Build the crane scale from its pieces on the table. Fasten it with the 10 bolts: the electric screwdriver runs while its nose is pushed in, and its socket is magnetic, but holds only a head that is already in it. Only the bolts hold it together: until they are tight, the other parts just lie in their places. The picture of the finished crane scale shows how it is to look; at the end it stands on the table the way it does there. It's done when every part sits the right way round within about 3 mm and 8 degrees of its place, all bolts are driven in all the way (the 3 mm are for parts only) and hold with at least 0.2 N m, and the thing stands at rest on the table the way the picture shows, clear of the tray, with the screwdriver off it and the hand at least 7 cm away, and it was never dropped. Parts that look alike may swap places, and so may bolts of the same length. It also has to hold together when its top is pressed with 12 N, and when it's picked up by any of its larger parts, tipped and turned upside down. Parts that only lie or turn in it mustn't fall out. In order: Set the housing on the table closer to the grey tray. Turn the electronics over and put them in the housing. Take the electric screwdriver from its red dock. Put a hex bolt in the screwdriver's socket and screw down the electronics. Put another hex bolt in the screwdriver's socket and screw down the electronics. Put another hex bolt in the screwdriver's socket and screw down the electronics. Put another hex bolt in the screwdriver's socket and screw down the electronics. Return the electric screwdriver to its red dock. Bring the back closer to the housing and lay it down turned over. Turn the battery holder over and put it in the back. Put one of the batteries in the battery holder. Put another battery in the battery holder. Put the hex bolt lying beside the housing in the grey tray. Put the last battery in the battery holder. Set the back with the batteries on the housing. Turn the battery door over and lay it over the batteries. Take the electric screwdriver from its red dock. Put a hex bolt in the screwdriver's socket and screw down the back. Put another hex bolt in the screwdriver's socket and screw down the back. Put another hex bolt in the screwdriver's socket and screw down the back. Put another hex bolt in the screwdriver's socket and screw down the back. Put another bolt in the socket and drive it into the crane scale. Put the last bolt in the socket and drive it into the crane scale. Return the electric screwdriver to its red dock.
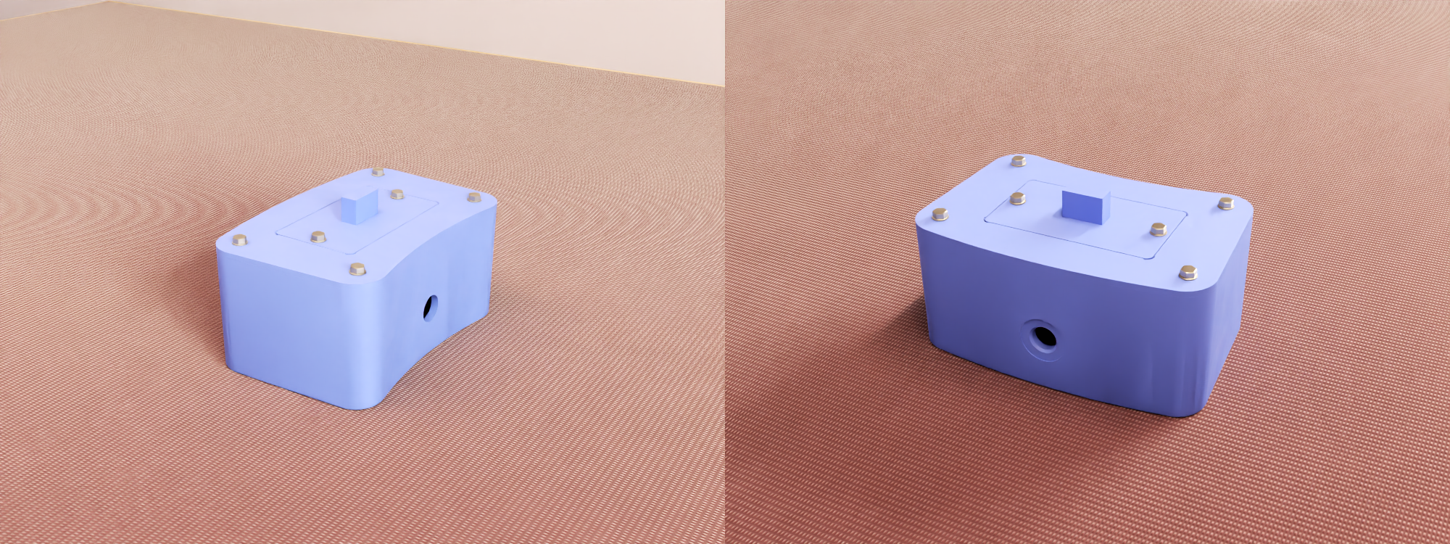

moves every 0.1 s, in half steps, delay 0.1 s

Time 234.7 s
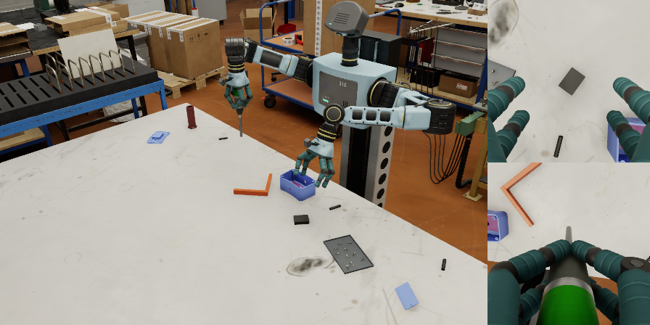C531 R485659621497600497426500567000t520495627i519509629m481513630r481487630e490628697 L542692539465590473439500579080t519548631i519452631m481452631r481547631e635644543

B508557500
B507553500
B507549500
B506544500
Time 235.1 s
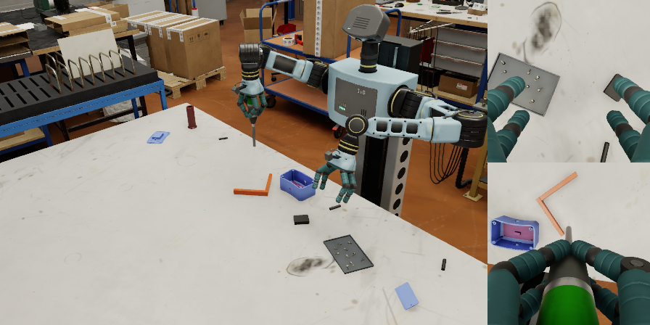C531 R497659600497600497426500567000t520495627i519509629m481513630r481487630e503628676 L554692518465590473439500579080t519548631i519452631m481452631r481547631e648644521

B505539500
B504534500
B504528500
B504522500
